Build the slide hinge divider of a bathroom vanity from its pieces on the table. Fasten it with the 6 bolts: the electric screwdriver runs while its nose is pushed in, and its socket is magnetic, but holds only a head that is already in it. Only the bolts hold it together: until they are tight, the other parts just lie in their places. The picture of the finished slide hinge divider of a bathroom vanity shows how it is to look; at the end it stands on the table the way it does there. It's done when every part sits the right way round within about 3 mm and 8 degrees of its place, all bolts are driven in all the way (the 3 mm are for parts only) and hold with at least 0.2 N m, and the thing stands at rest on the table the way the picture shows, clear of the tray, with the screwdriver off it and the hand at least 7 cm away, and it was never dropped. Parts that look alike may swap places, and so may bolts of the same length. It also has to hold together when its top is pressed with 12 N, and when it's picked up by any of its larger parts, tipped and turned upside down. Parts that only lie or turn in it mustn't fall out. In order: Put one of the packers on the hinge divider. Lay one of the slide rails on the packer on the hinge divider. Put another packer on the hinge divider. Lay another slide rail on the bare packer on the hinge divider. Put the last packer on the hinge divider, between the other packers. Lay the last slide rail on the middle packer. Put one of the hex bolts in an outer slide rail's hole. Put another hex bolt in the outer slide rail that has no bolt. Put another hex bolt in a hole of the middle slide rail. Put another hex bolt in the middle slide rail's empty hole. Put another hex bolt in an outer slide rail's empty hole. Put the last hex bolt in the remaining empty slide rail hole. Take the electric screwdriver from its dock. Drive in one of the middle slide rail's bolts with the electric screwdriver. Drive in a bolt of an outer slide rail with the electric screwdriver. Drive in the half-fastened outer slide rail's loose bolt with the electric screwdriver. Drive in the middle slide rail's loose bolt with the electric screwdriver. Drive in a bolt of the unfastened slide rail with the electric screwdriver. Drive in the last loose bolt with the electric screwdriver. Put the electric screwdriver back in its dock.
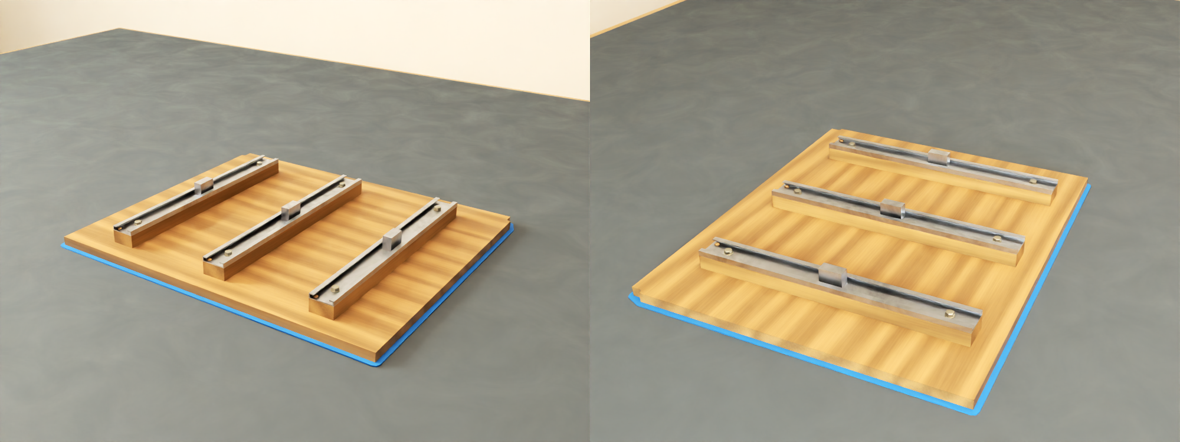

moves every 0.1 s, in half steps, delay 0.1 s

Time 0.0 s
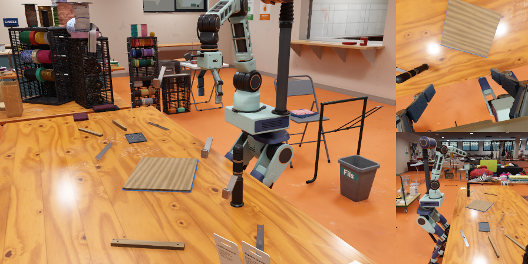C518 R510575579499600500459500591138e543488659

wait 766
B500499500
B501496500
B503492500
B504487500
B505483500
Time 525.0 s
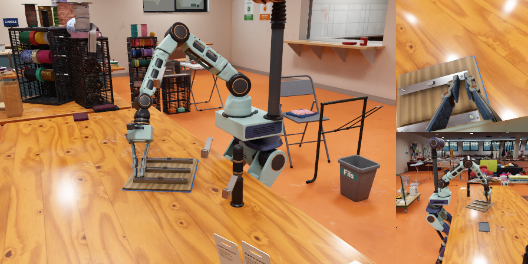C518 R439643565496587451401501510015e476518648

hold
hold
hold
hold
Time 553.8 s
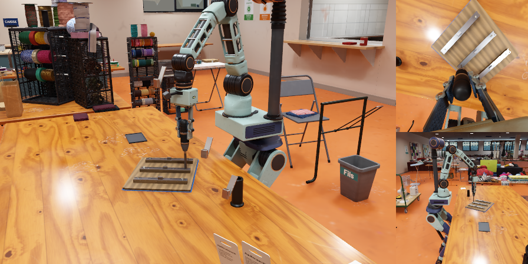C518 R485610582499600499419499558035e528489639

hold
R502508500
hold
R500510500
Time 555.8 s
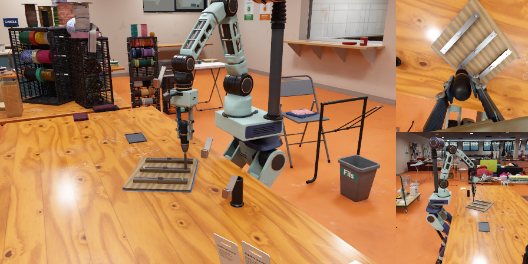C518 R485611582499600499419499558035e527489639

hold
hold
R502510500
hold
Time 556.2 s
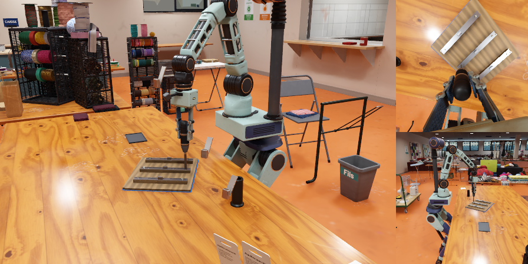C518 R485611582499600499419499558035e527489638

hold
hold
hold
R500510500
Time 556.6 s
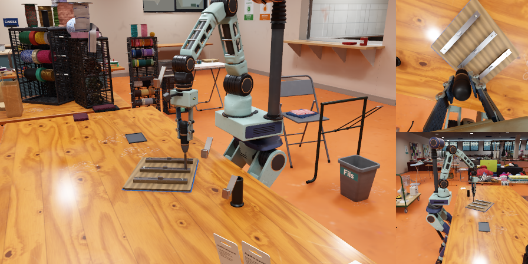C518 R485611582499600499418499558035e527489638

hold
hold
hold
hold
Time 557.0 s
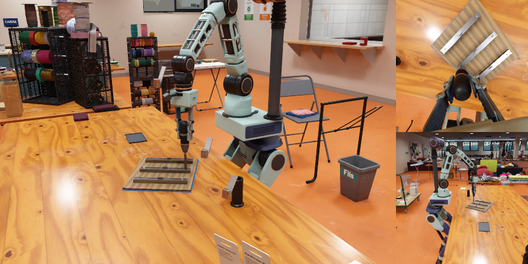C518 R485611582499600499418499557035e527489638

hold
hold
hold
R502508500
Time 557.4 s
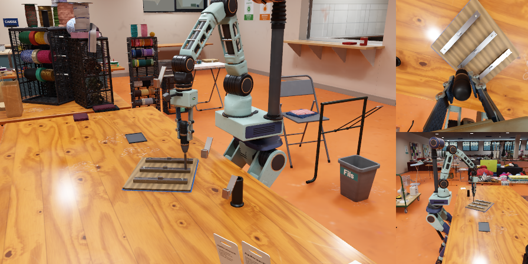C518 R485611582499600499419500558035e527489638

hold
R502510500
hold
hold
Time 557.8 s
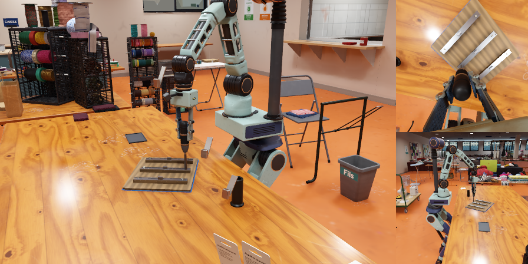C518 R485611582499600499419499558035e527489638

hold
hold
hold
hold
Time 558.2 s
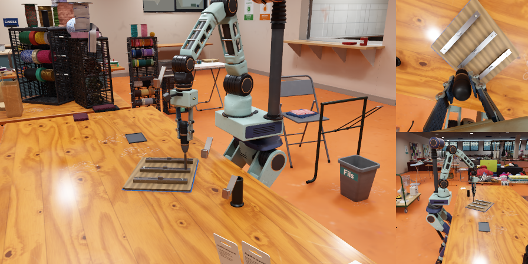C518 R485611582499600499419499558035e527489638

hold
hold
hold
hold
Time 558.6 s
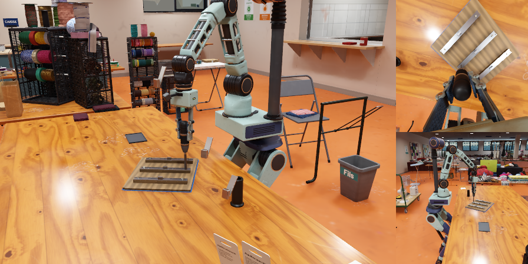C518 R485611582499600499419499558035e527489638

hold
hold
hold
hold
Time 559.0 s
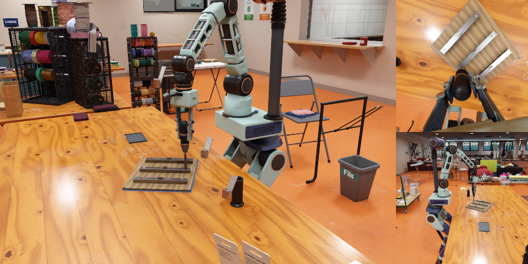C518 R485611582499600499419499558035e527489638

hold
hold
hold
hold
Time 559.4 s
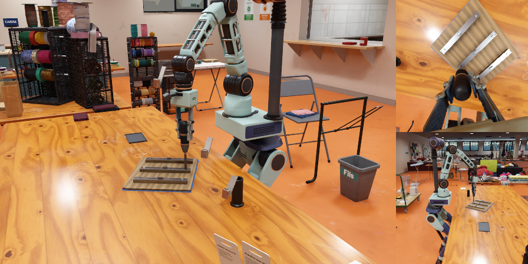C518 R485611582499600499419499558035e527489638

hold
hold
hold
hold
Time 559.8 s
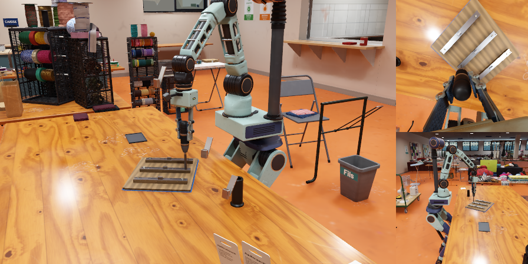C518 R485611582499600499419499558035e527489638

hold
hold
hold
hold
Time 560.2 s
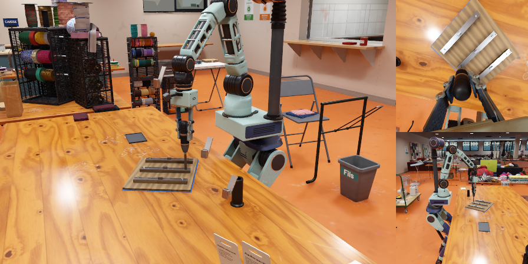C518 R485611582499600499419499558035e527489638

hold
hold
hold
hold
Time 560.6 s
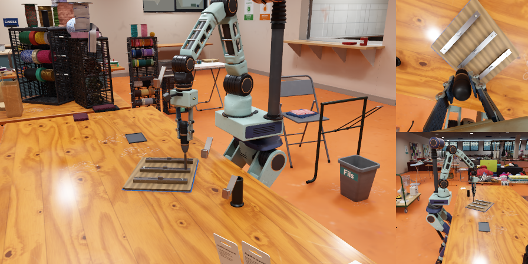C518 R485611582499600499419499558035e527489638

hold
hold
hold
hold
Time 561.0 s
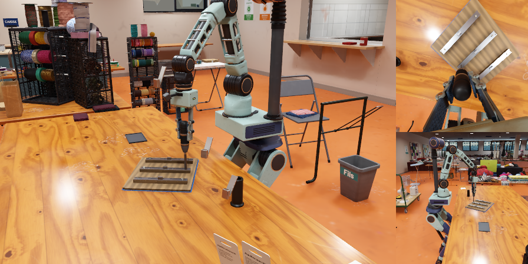C518 R485611582499600499419499558035e527489638

hold
hold
hold
hold
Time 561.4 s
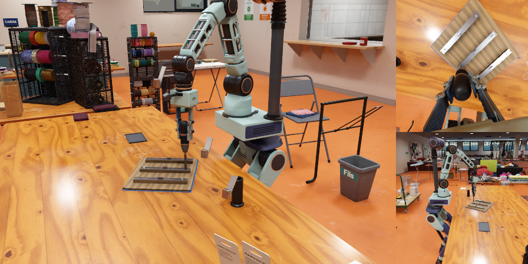C518 R485611582499600499419499558035e527489638

hold
hold
hold
hold
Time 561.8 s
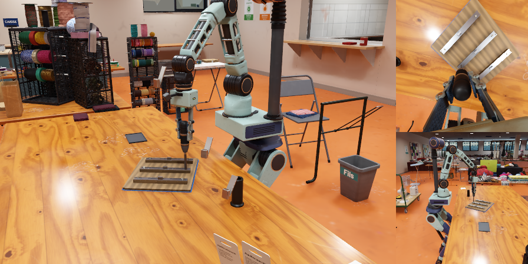C518 R485611582499600499419499558035e527489638

hold
hold
hold
Re504502493
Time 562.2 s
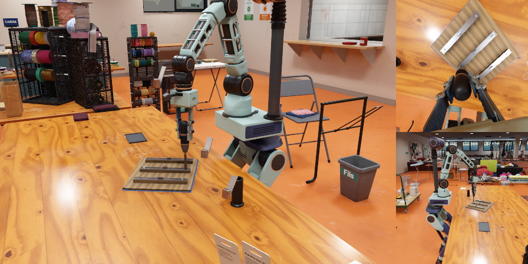C518 R485611582499600499419499558035e527489638

Re510500486
Re512500484
Re514502483
hold
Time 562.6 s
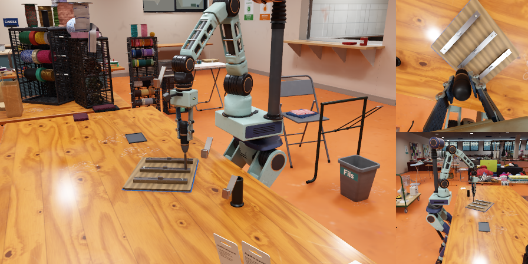C518 R485611582499600499419500558035e529489637

Re514502483
hold
Re517502481
Re518504478
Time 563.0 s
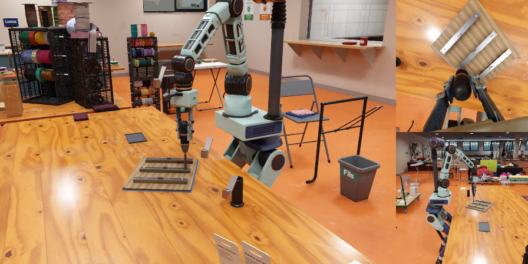C518 R485611582499600499419499558035e532489634

Re518504478
Re517504480
Re517506480
R502508500
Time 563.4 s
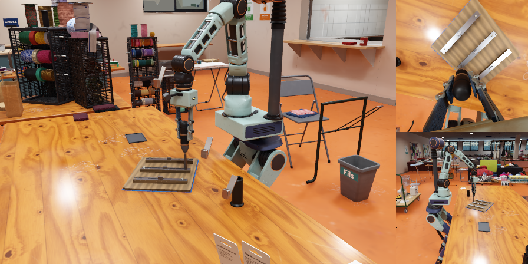C518 R485611582499600499419500558035e536489631

R502506500
R500500500
R500494500
R502488500
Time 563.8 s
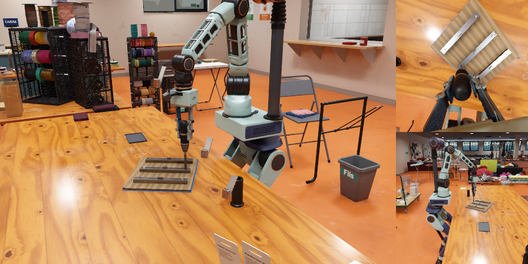C518 R485611582499600499419500558035e538490630

R501480502
R501470502
R500468500
R501470502
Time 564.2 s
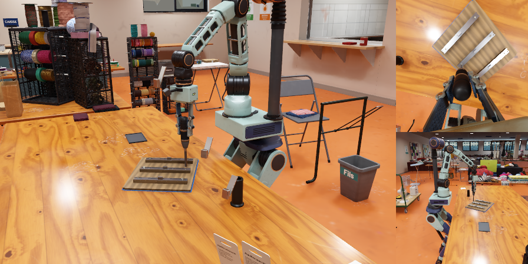C518 R485606582499600499419500558035e538489633

R503474515
R502482533
R505490557
R508494570500500502500
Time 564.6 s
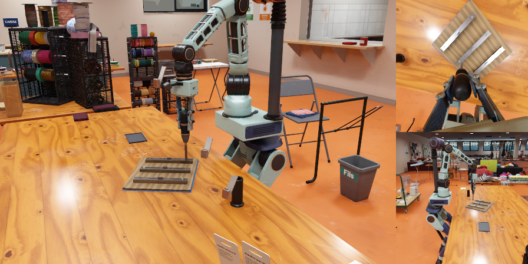C518 R486602587499600499419500558035e539487639

R509498572
R507502565502500500500
R504502552
R503500538
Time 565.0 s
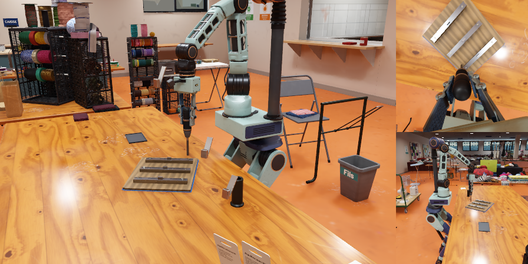C518 R487602602498600499419499558035e540485654

R504498526
R503498513
hold
hold
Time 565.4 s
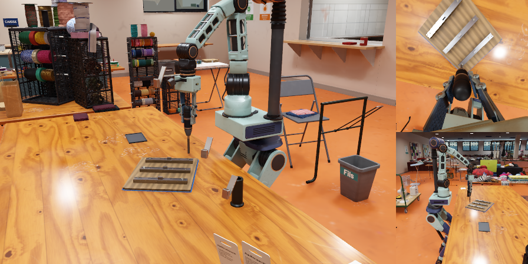C518 R488602607498600499419499558035e541485659

hold
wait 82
R500500502
R500502502
R500508502
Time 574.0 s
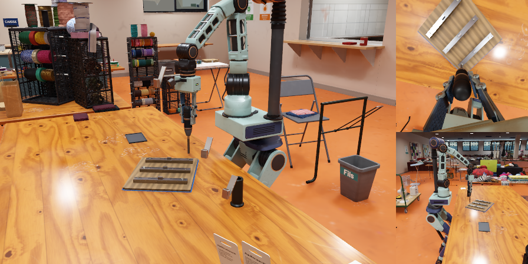C518 R488602607498600499419499558035e541485659

R498514501
R498516501500500502500
R498516501
R498514501
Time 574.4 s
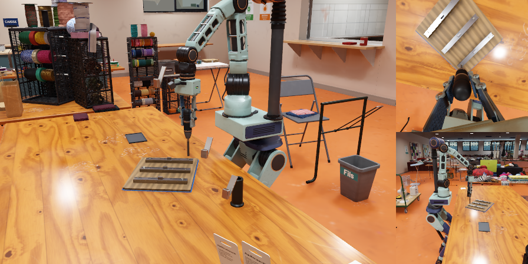C518 R488606607498600499419498558035e540485657

R500510500
R500506500
R500504500
R500504500
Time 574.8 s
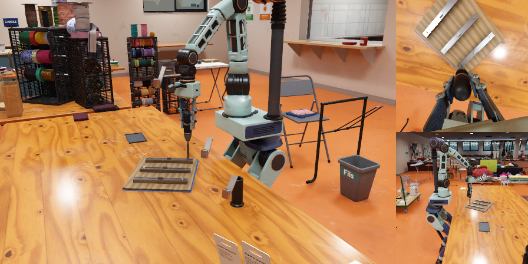C518 R487608607497600499419498558035e540485655

R500506500
R500506500
R500506500
hold
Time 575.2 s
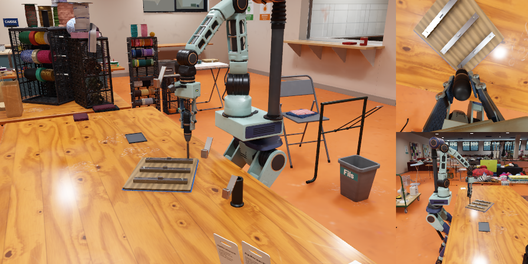C518 R487608607497600499419498558035e540485654

R502506500
hold
R500504500
hold
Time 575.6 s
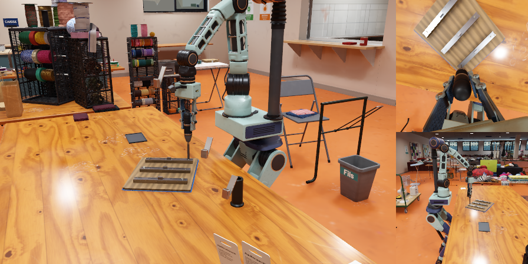C518 R488609607498600499419499558035e540485654

hold
R500504500
hold
R500506500
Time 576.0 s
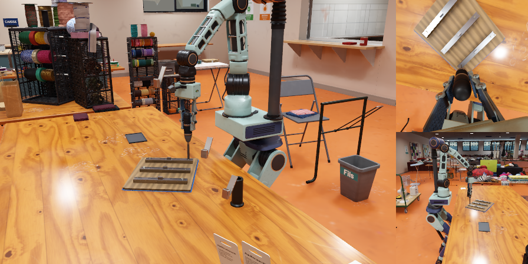C518 R488609607498600499419499558035e540485653

hold
hold
hold
hold
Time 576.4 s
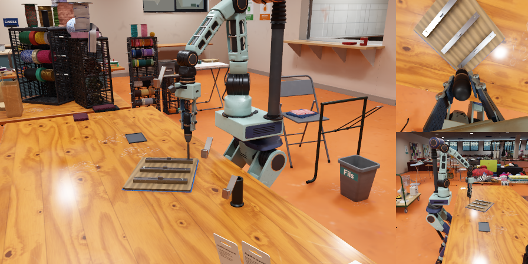C518 R488609607498600499419499558035e540485653

R500506500
hold
hold
hold
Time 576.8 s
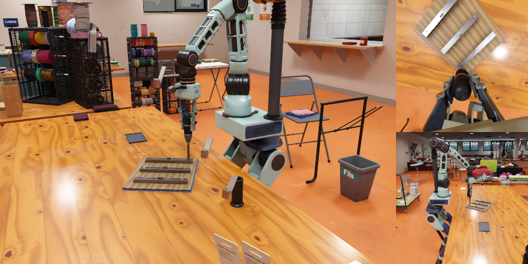C518 R488609607498600499419499558035e540485653

hold
hold
hold
hold
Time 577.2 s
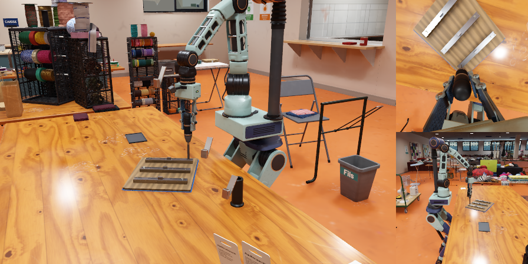C518 R488609607498600499419499558035e540485653

hold
R500506500
hold
R500506500
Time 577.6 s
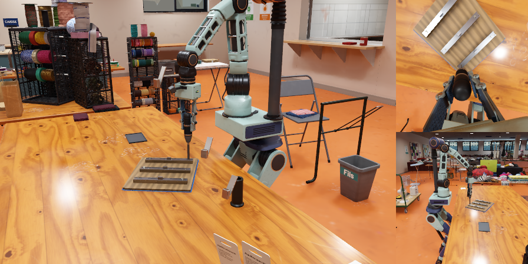C518 R488610607498600499419499558035e540485653

R500508500
hold
hold
hold
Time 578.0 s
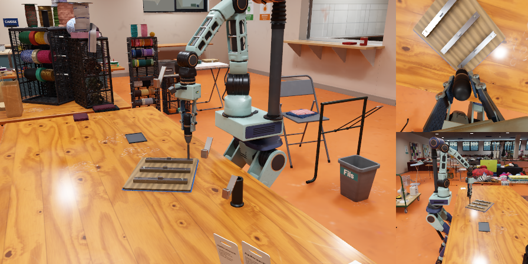C518 R488610607498600499419499558035e540485652

R500506500
R498508500
hold
hold
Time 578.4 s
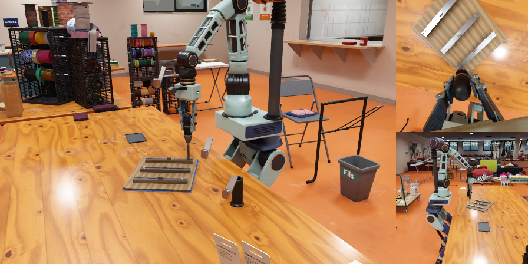C518 R488610607498600499419499558035e540485652

R500506500
hold
R500508500
hold
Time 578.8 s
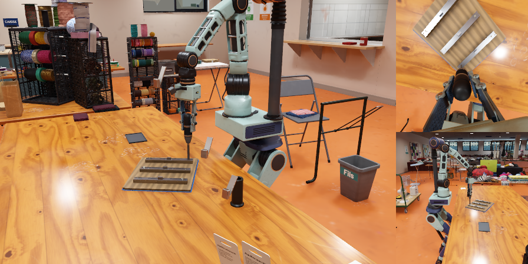C518 R488610607498600499419499558035e539485652

hold
hold
hold
R500508500
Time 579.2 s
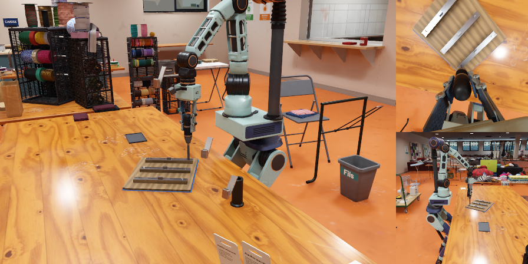C518 R488611607498600499419499558035e539485652

hold
hold
hold
hold
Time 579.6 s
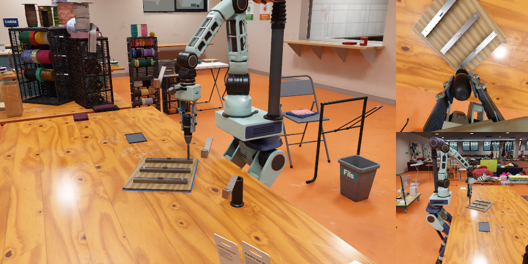C518 R488611607498600499419499558035e539485651

hold
R500508500
hold
hold
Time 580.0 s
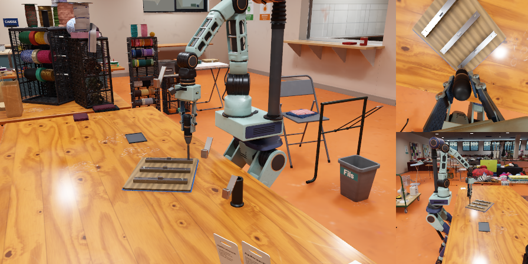C518 R488611607498600499419499558035e539485651

hold
hold
hold
R500508500
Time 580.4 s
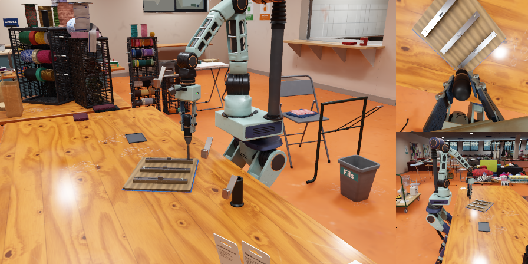C518 R488611607498600499419499558035e539485651

hold
hold
hold
hold
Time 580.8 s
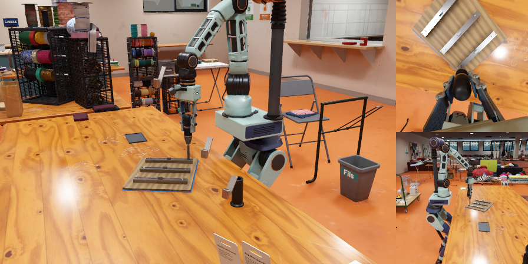C518 R488611607498600499419499558035e539485651

R500508500
hold
hold
hold
